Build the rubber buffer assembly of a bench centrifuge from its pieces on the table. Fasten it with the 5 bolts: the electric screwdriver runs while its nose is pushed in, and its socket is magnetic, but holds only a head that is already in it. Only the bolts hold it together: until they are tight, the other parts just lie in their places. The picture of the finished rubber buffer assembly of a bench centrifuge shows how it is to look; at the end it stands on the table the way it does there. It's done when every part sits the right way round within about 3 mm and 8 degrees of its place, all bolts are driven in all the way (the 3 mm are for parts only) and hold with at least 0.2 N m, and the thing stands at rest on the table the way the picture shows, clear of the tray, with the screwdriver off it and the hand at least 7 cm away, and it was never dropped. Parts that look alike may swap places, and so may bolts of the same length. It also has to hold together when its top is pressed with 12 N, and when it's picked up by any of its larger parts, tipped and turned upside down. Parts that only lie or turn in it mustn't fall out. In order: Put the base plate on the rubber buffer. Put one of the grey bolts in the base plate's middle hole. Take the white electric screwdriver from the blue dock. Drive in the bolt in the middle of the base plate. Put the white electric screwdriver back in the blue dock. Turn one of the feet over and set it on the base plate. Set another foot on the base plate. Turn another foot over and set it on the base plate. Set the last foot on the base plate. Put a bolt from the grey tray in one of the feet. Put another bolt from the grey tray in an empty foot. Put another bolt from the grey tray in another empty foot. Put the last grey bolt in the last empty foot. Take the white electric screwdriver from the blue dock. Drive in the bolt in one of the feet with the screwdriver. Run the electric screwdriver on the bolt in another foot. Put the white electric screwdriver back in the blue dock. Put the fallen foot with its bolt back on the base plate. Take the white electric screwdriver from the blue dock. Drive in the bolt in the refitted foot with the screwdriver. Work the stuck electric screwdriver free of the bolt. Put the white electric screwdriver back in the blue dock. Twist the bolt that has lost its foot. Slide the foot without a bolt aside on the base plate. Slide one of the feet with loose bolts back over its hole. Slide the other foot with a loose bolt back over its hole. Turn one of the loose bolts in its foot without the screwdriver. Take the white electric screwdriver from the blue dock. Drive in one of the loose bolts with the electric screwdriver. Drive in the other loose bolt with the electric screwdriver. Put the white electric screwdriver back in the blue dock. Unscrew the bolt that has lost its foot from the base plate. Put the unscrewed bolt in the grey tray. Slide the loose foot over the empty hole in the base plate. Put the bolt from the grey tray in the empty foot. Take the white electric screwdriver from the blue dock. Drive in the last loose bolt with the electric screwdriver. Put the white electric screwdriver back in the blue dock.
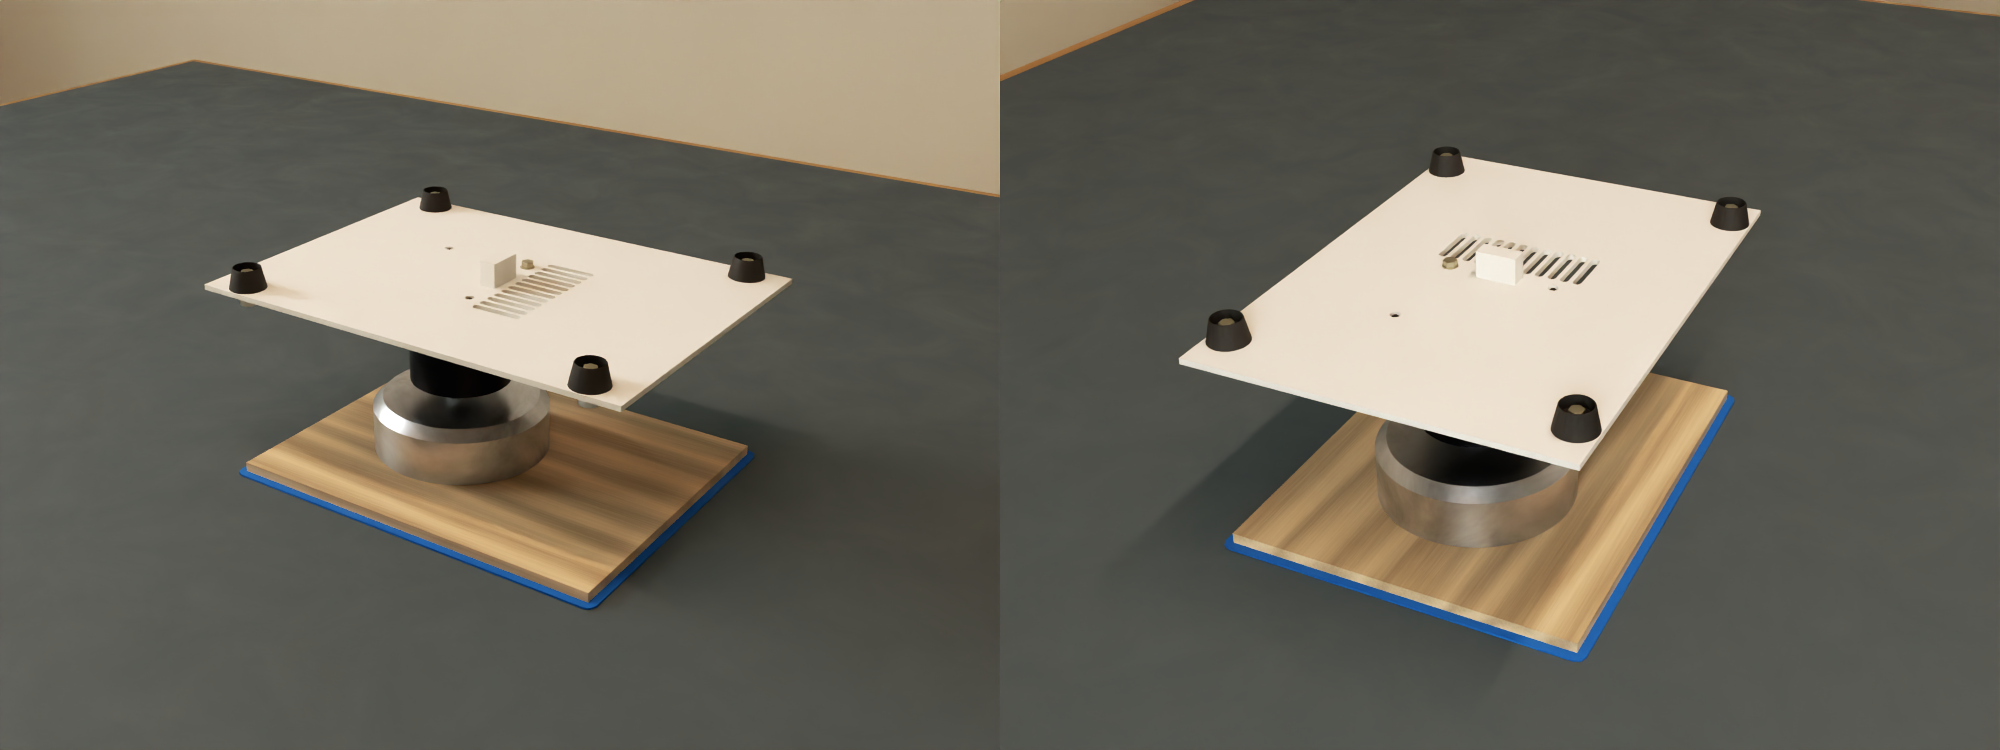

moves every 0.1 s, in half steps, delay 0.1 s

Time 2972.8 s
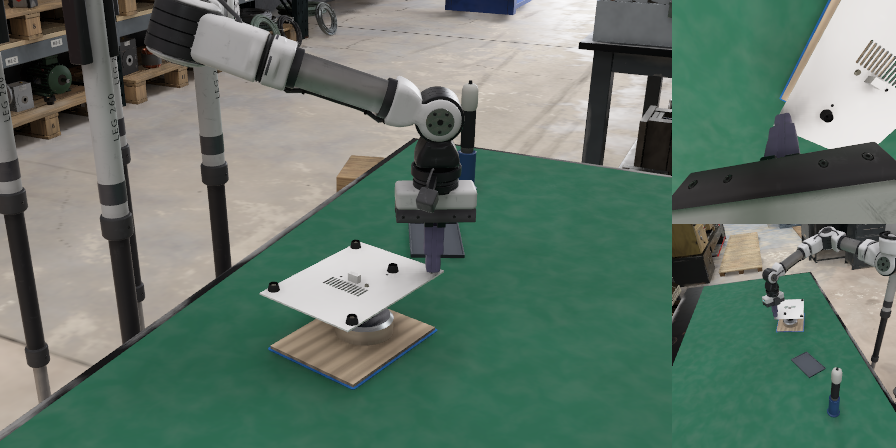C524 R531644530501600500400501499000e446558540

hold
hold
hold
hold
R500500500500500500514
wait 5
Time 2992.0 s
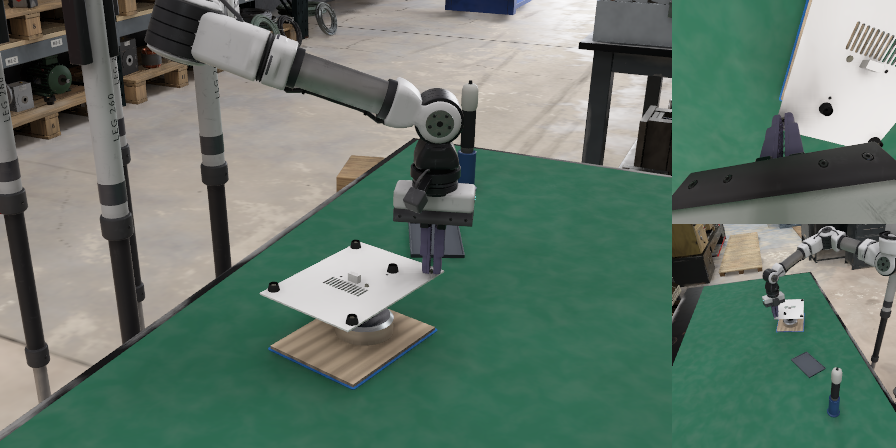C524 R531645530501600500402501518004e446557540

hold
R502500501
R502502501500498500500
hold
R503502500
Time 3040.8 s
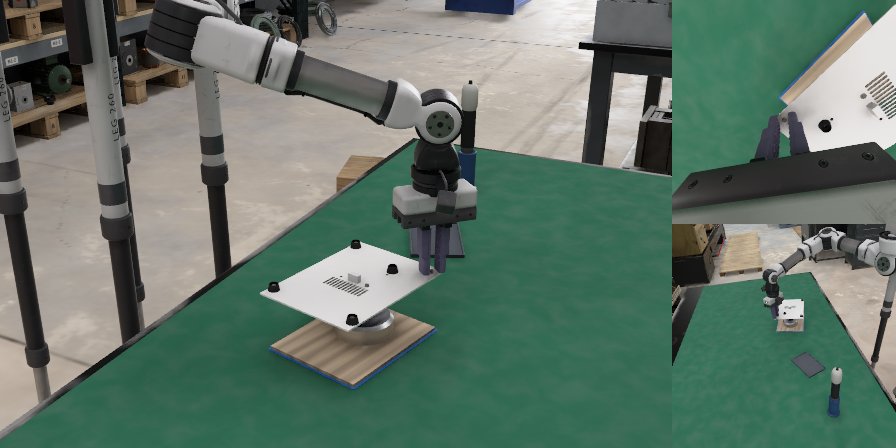C524 R531645530501600500404501471013e446558540

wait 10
R500500500500500500487
hold
hold
hold
hold
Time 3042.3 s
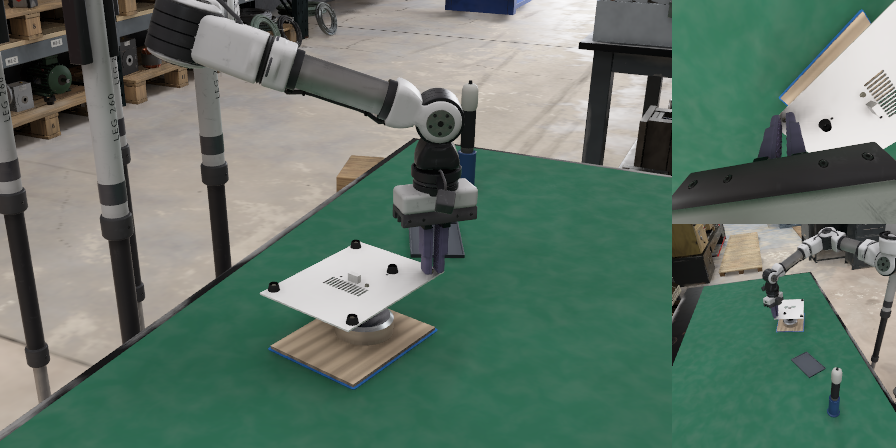C524 R531644530501600500404501472004e446558540

hold
hold
hold
hold
hold
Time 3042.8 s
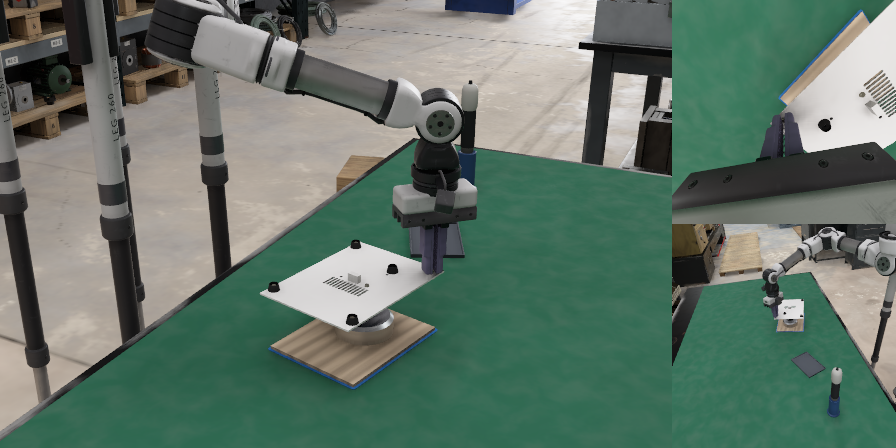C524 R531644530500600500404500472004e446558540

hold
hold
hold
hold
hold
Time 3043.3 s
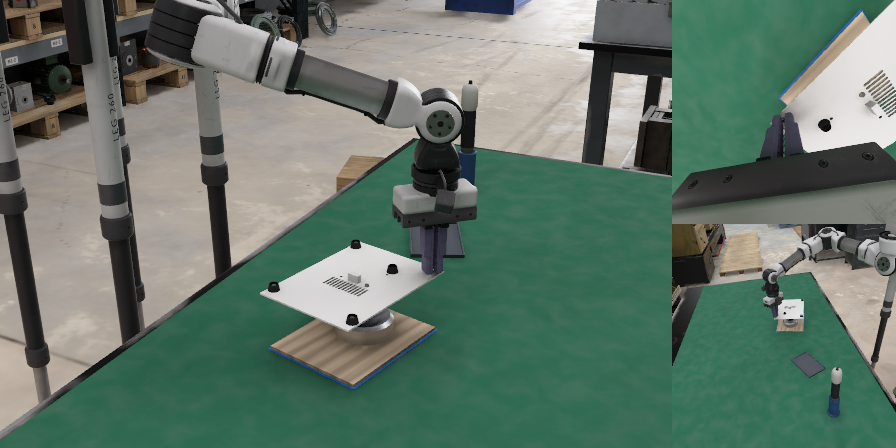C524 R531644530500600500404500472004e446558540

hold
R500502500
hold
hold
hold
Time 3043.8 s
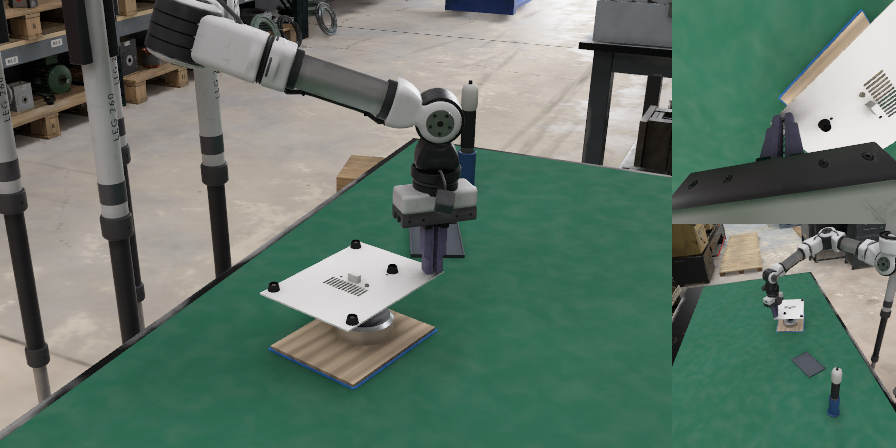C524 R531644530501600500404501472004e446558540

hold
hold
hold
hold
hold
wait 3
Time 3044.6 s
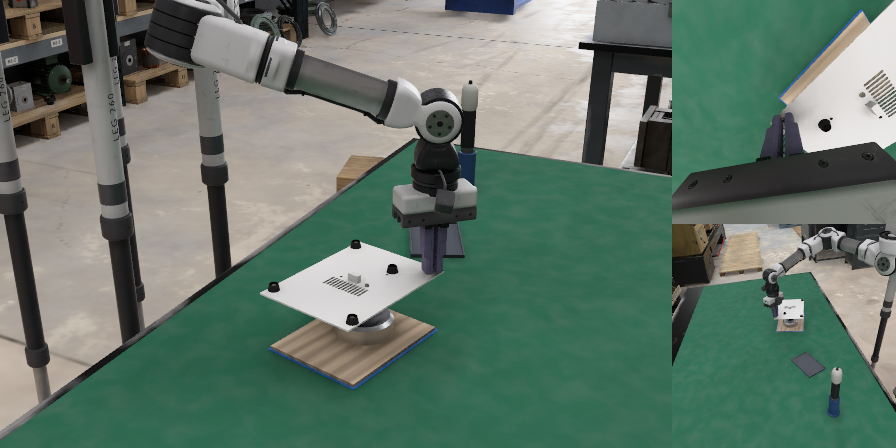C524 R531644530501600500404501472004e446558540

R502502501
hold
R502502501500498500500
hold
hold
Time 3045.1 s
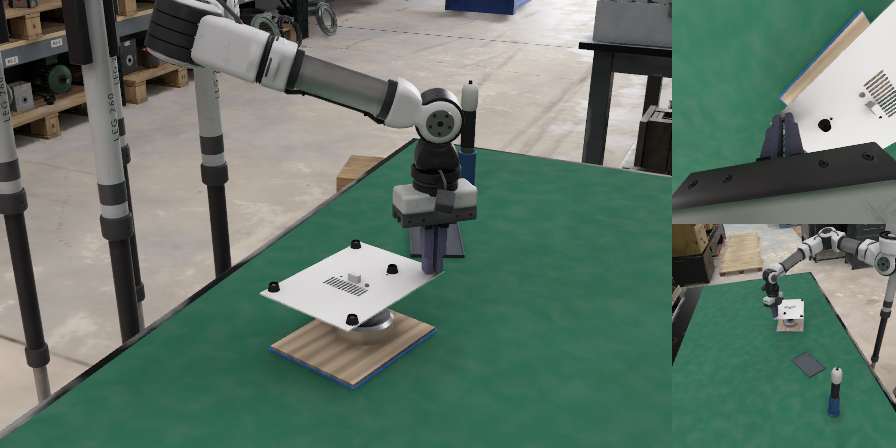C524 R531644530500600500404500472004e446558540

hold
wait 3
R503502500500498500500
hold
hold
hold
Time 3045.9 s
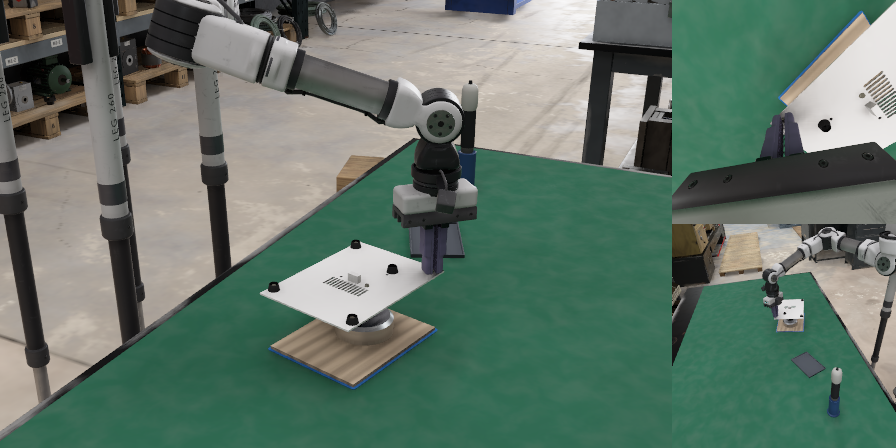C524 R531644530500600500404500471004e446558540

R503502500501498498500
hold
hold
hold
R502502501500498500500
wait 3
R500502503
R500502503501498498500
hold
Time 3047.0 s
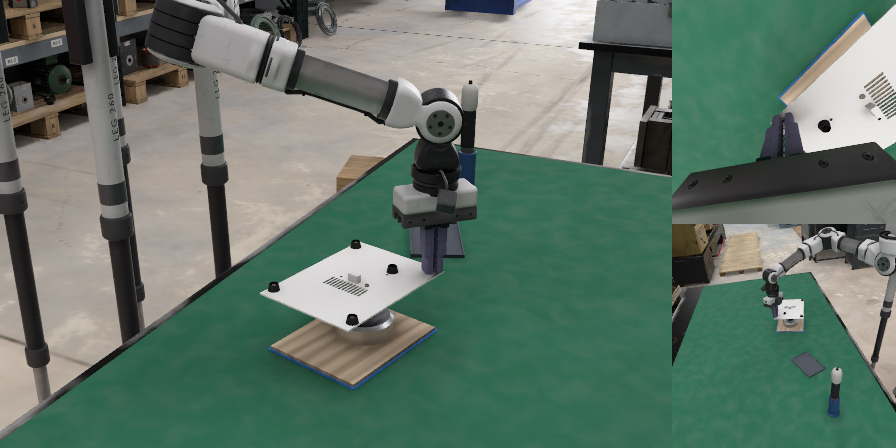C524 R531644530501600500405501470004e446558540

R500502503500498500500
R500502503500498500500
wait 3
R500502503500498500500
hold
hold
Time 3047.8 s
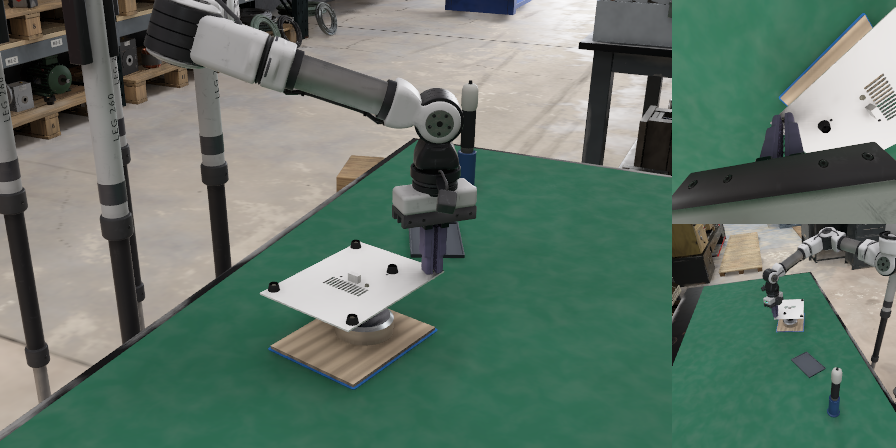C524 R531644530501600500405501469004e445558540

hold
hold
R500502503500498500500
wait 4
R500502503500498500500
hold
R502502501
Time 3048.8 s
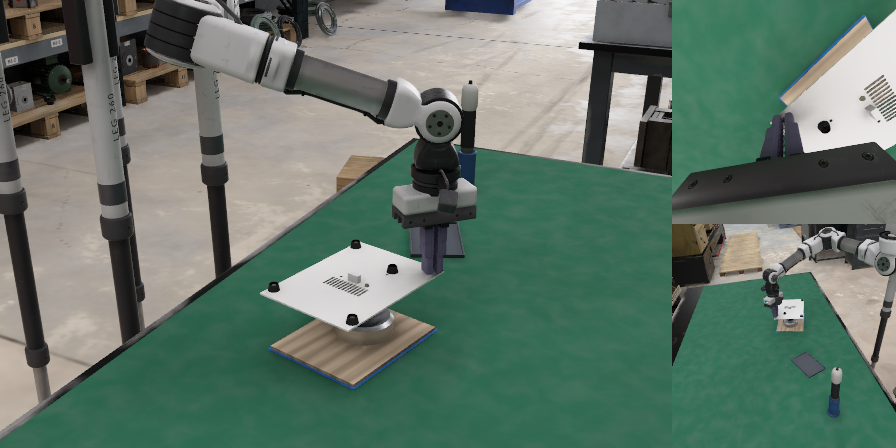C524 R531644530501600500406501467004e446558540

hold
hold
R500502500501498498500
hold
R500502500500498500500
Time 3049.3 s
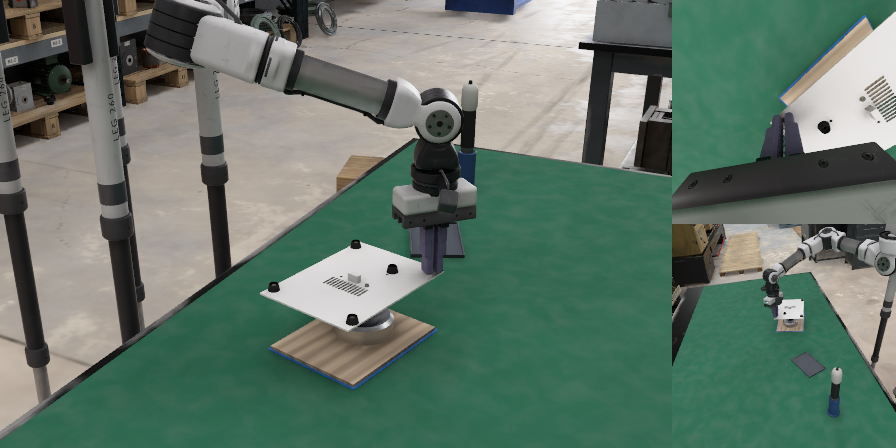C524 R531644530501600500406501467004e445558540

hold
hold
R500500500
R500500500500498500500
R502500501
hold
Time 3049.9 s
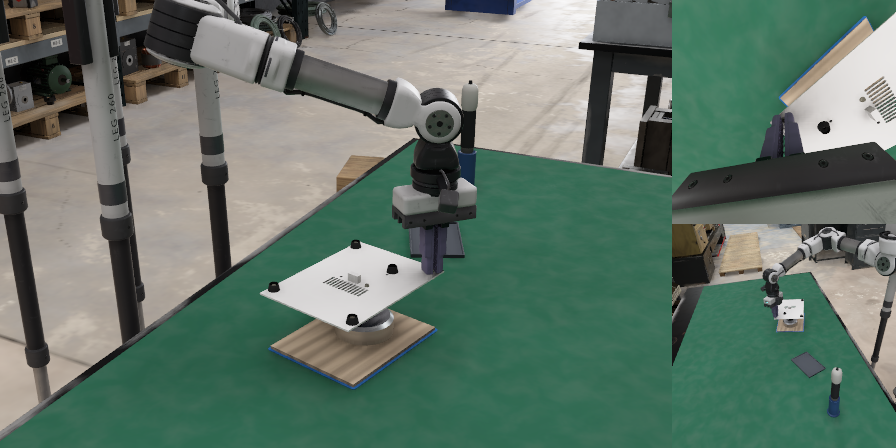C524 R531644530501600500406501466004e446558540

hold
hold
hold
R502500501500498500500
hold
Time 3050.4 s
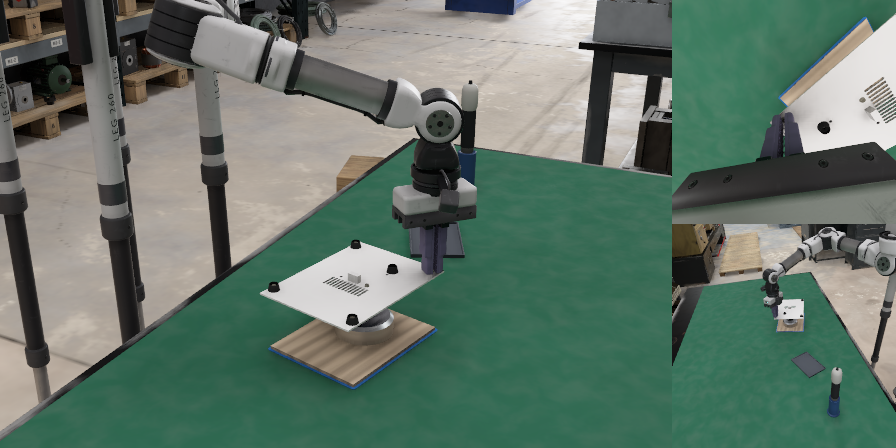C524 R531644530501600500406501466004e446558540

hold
hold
R502502501501498498500
hold
hold
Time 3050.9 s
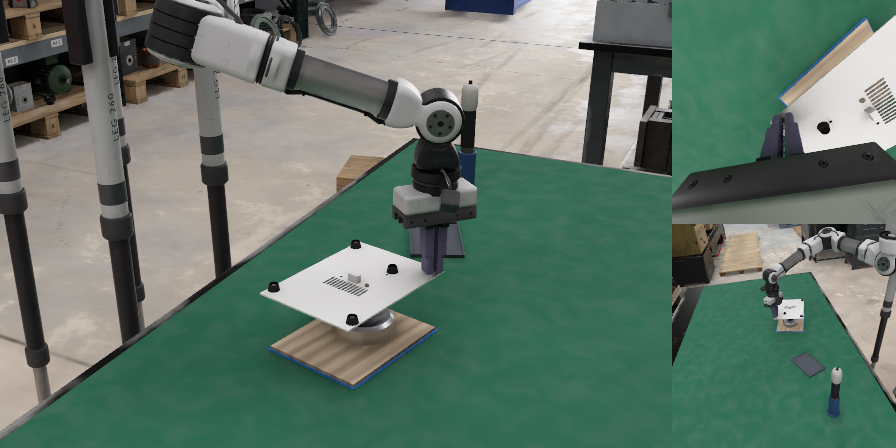C524 R531644530501600500406501465004e445558540

hold
R502500501500498500500
hold
R502502501
hold
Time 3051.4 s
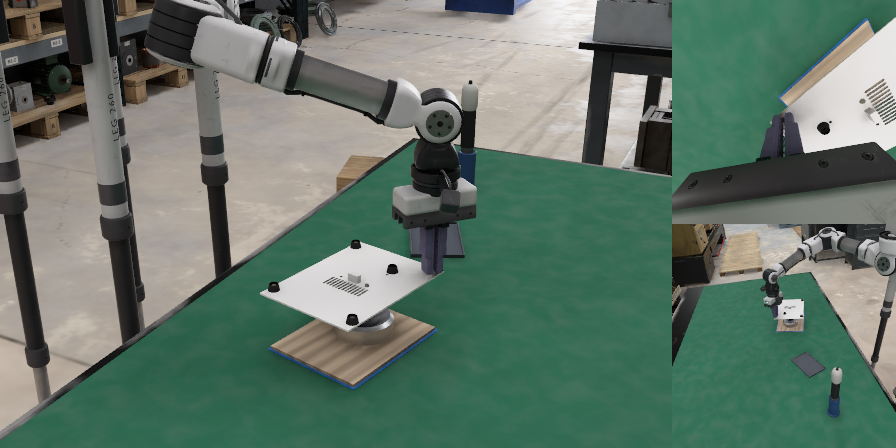C524 R531644530501600500407501464004e446558540

hold
R500502503500498500500
hold
R499502502
hold
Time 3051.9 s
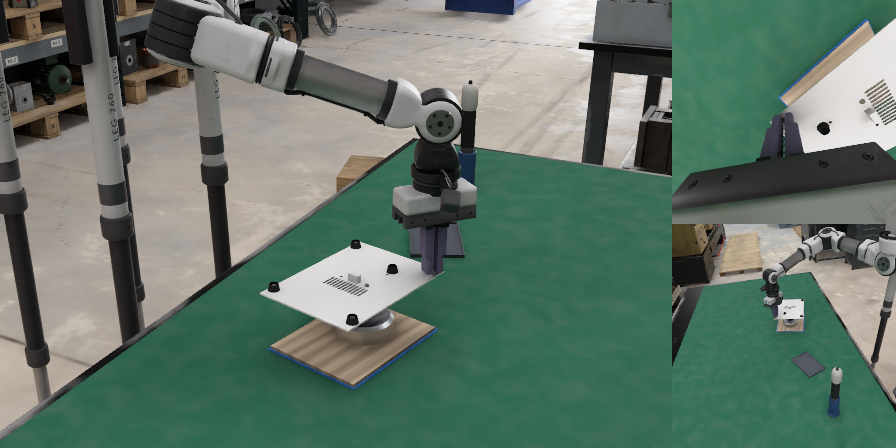C524 R531644530501600500407500463004e446558540

hold
R500502500500498500500
hold
hold
hold
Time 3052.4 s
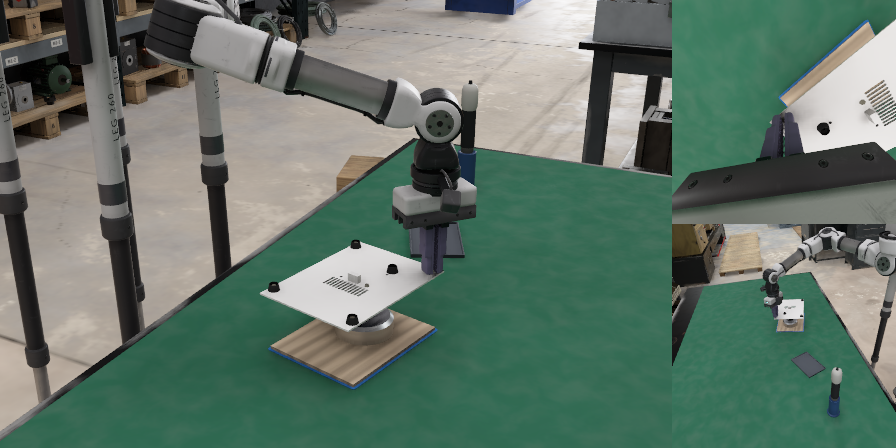C524 R531644530501600500407501463004e446558540

hold
hold
hold
hold
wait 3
R500502500500498500500
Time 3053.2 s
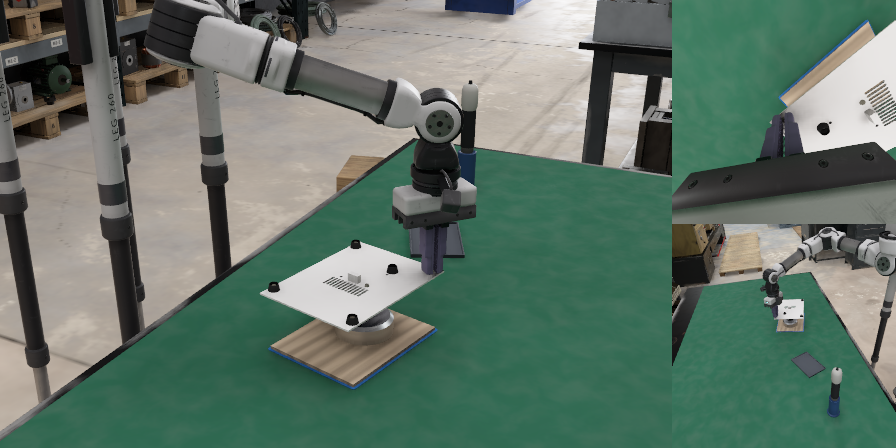C524 R531644530501600500407501463004e445558540

hold
hold
hold
hold
R499502502500498500500
R499500502
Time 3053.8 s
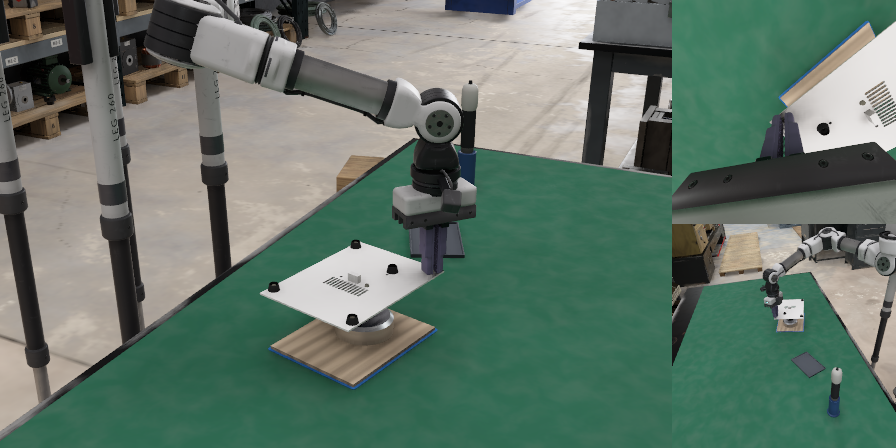C524 R531644530501600500408501462004e445558540

hold
hold
hold
hold
R499500502500498500500
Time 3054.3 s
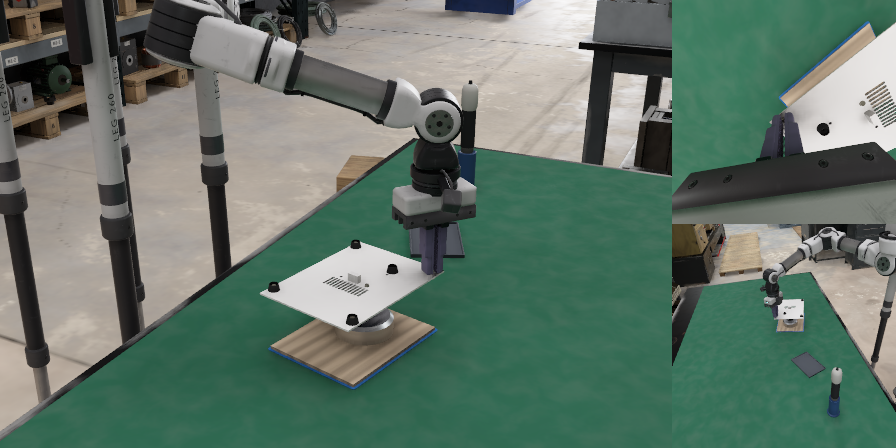C524 R531644530501600500408501461004e445558540

R502502501
hold
hold
hold
R500502503500498500500
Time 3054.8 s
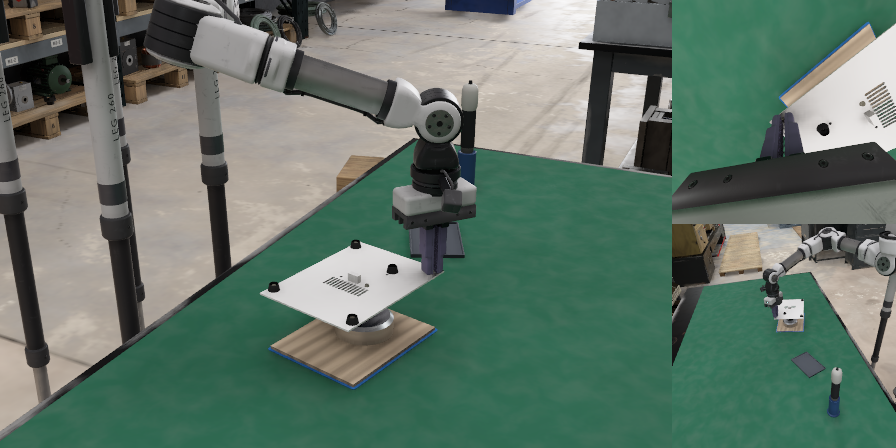C524 R531644530501600500408501461004e445558540

hold
R502502501
hold
hold
R502502501500498500500
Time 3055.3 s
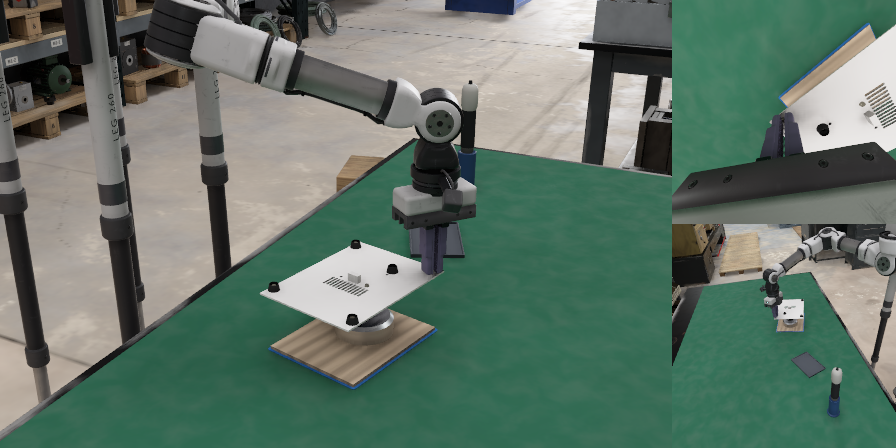C524 R531644530501600500408501460004e446558540

hold
hold
R500502503
R500502503501498498500
hold
hold
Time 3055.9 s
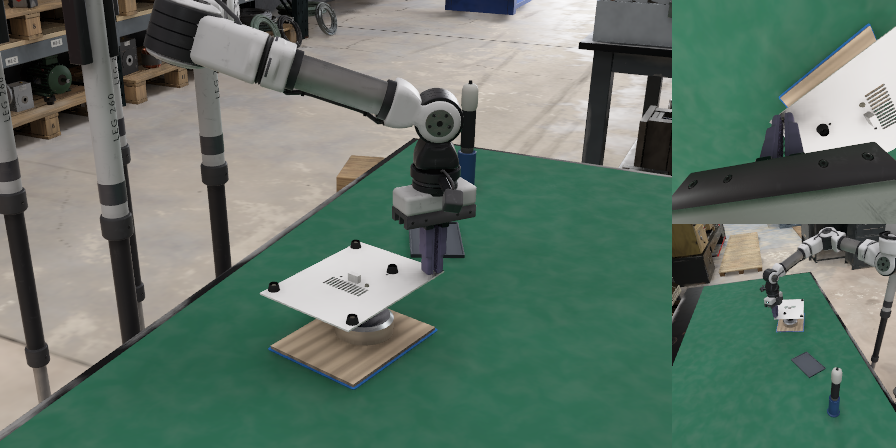C524 R531645530501600500409501459004e445558539

R502502501
hold
R502502501502498501500
hold
hold
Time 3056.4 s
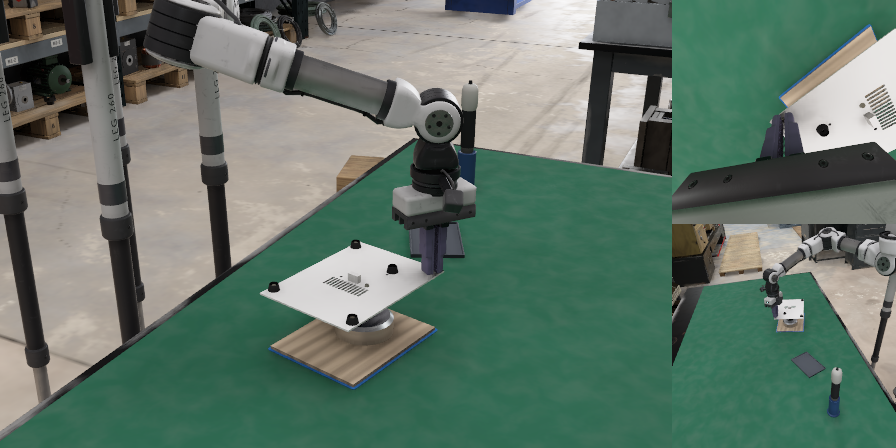C524 R531645530501600500409501459004e445558540

R503502500
hold
R503502500500498500500
hold
hold
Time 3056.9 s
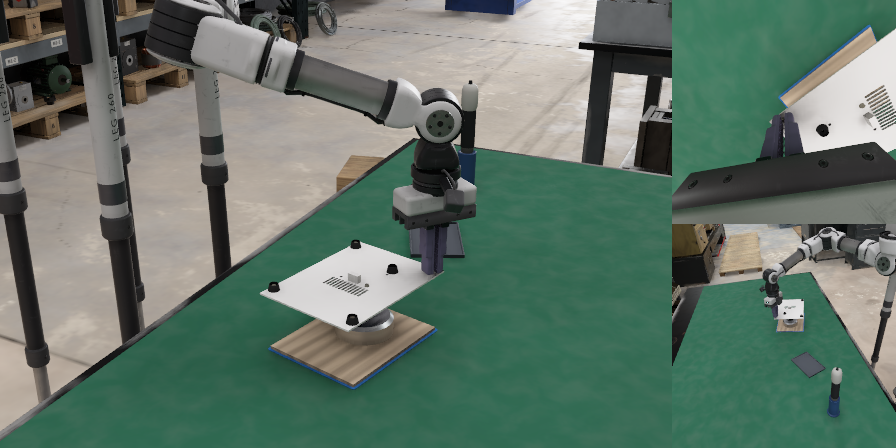C524 R531645530500600500409500458004e446558540

hold
hold
R503502500501498498500
hold
R503500500
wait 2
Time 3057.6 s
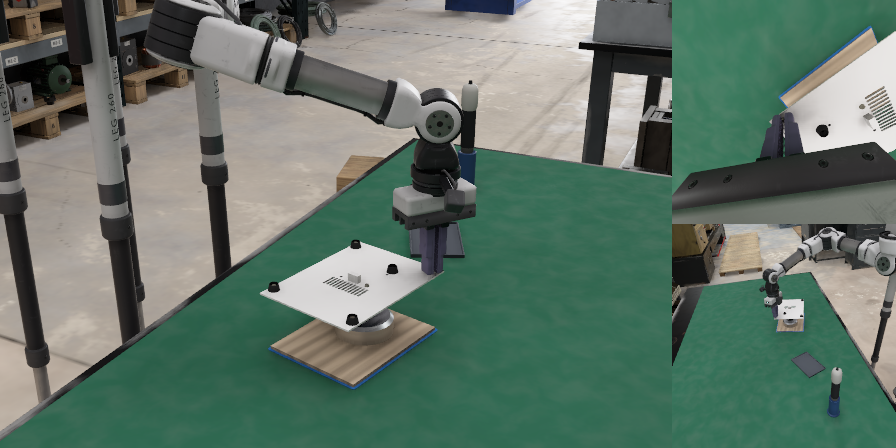C524 R531645530501600500410501457004e445558540

R502500501500498500500
hold
hold
hold
R501500498
hold
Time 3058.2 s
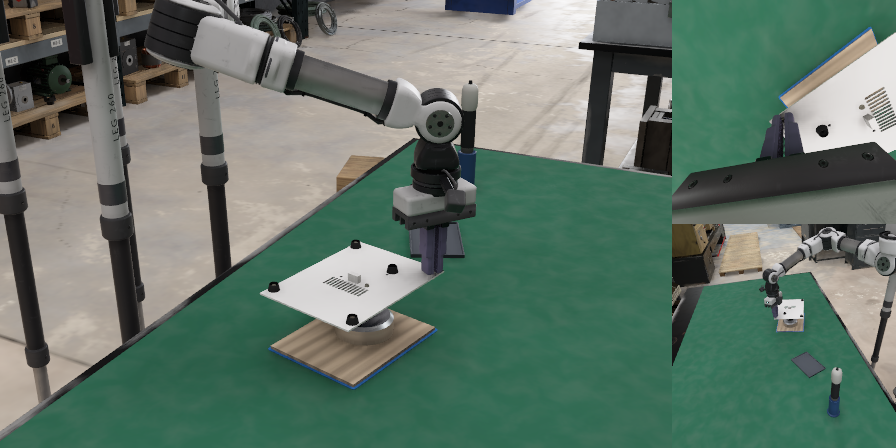C524 R531645530501600500410500456004e446558540

hold
R500500500500498500500
hold
hold
hold
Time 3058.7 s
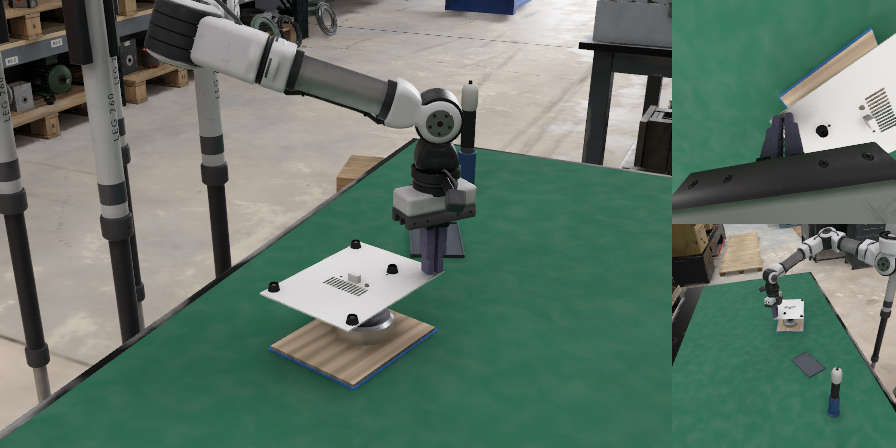C524 R531645530501600500410501456004e445558540

hold
hold
R502502501500498500500
hold
hold
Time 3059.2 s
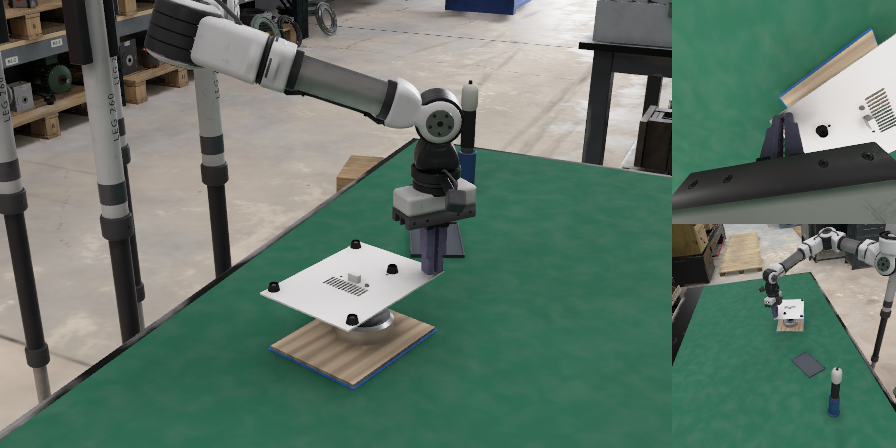C524 R531645530501600500411500455004e446558540

hold
hold
hold
R502502501501498498500
hold
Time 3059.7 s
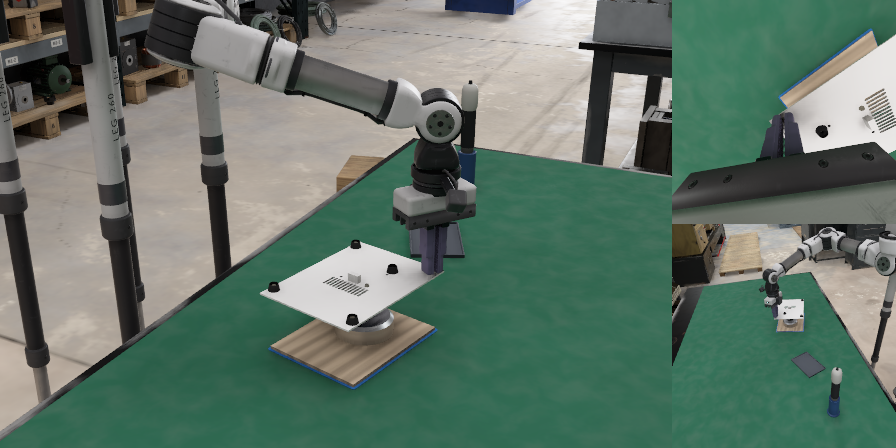C524 R531645530501600500411501455004e446558540

hold
hold
hold
R502502501500498500500
hold
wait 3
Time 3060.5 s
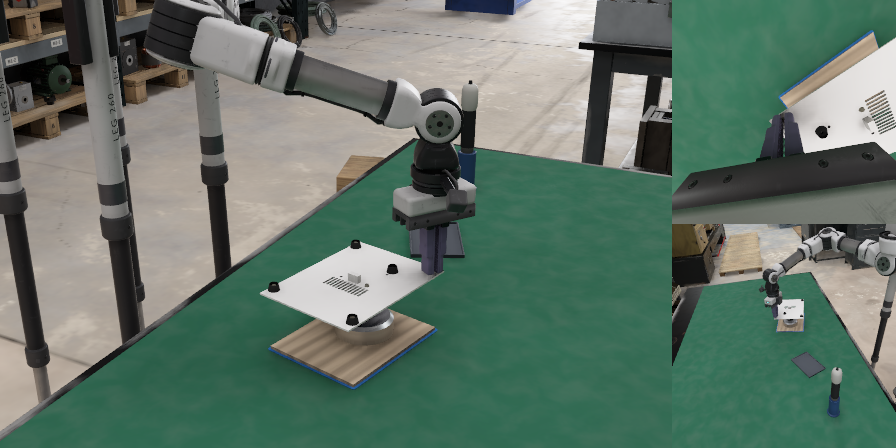C524 R531645530501600500411501454004e445559540

hold
hold
R500502500500498500500
hold
hold
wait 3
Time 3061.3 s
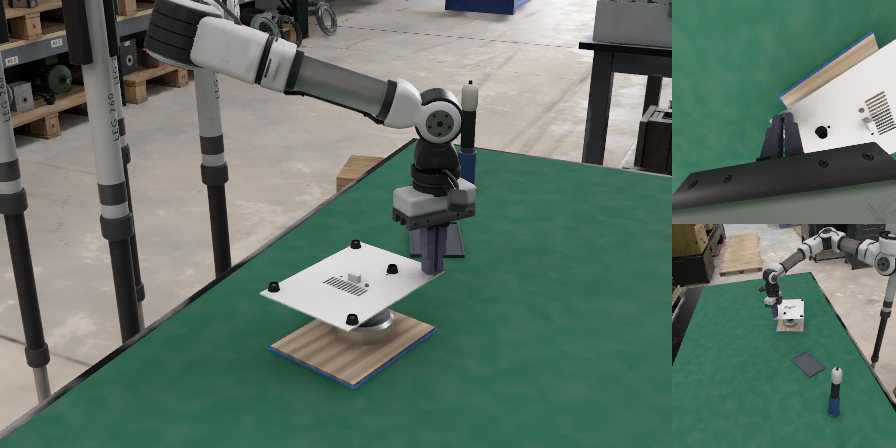C524 R531645530501600500412501453004e445559540

hold
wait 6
R500502500500498500500
hold
hold
hold
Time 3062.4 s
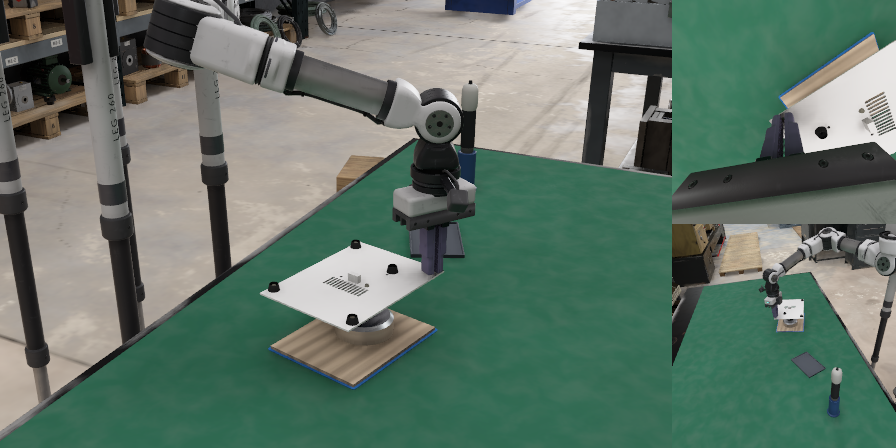C524 R531645530501600500412501452004e445559540

hold
R503502500
R503502500500498500500
hold
hold
hold
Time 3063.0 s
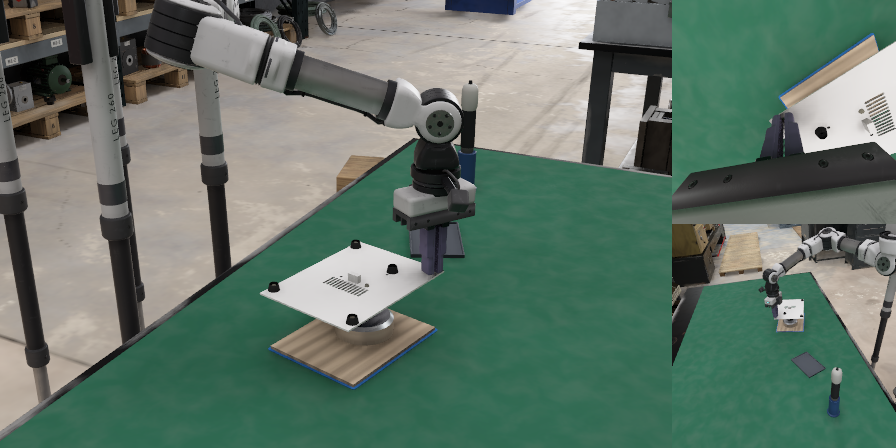C524 R531645530501600500413500451004e446559540

hold
hold
hold
hold
R503502500500498500500
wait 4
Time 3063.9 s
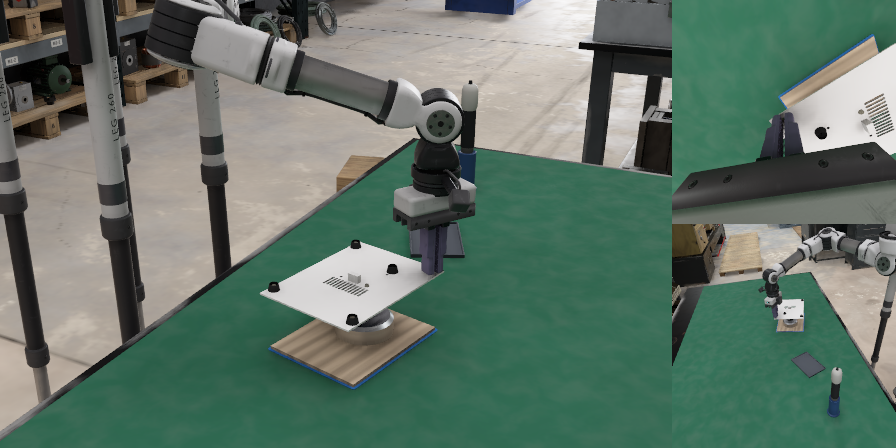C524 R531645530500600500413500450004e446559540

R500500500
R500500500501498498500
hold
R500502500
hold
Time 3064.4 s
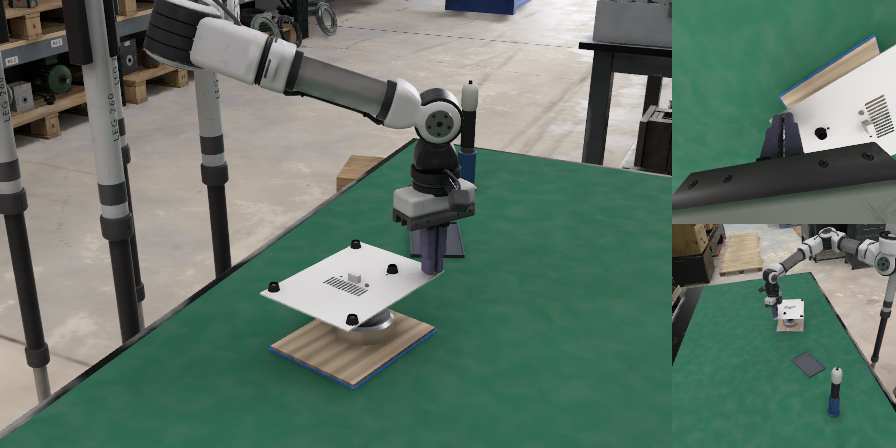C524 R531645530501600500414501450004e445559539

hold
R502502501
hold
R502502501500498500500
hold
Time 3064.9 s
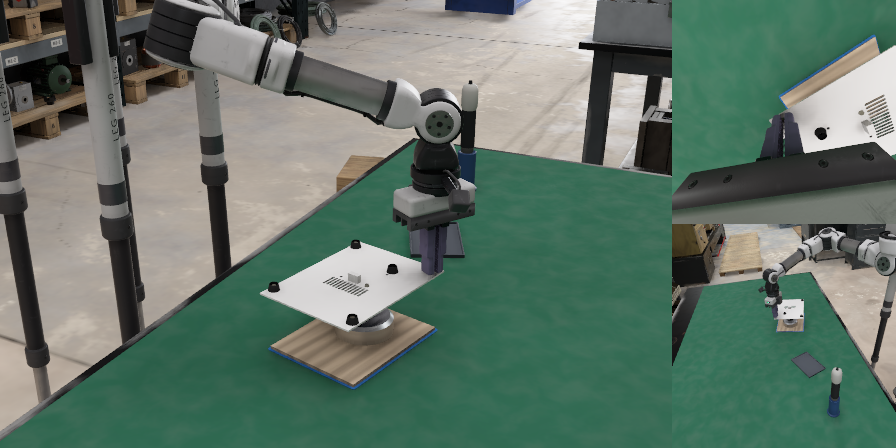C524 R531645530501600500414501449004e445559539

R500502503
hold
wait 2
R500502500500498500500
hold
R500500500
